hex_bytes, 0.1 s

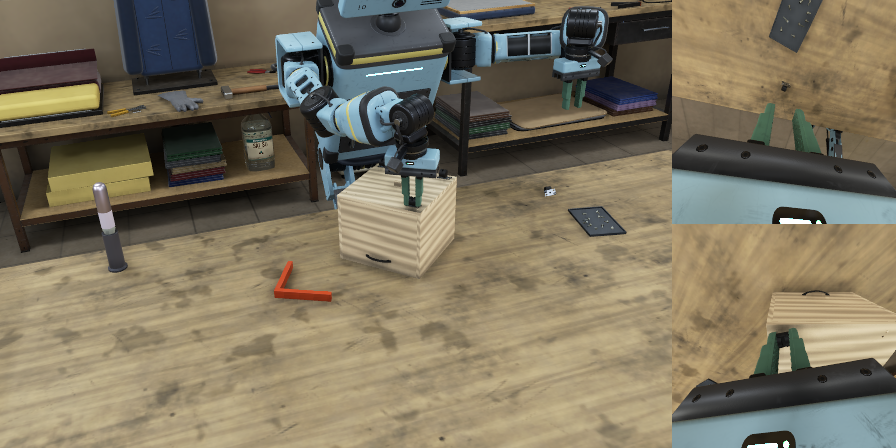R 141 663 1340, 3 99 11, -96 0 29, 15. L 600 581 1709, 0 100 0, -95 0 -30, 27. Base. Camera 1622, -2 47 88, 100 5 0

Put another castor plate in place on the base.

7FC80680C800800800FFF800800800800800800C23800800800
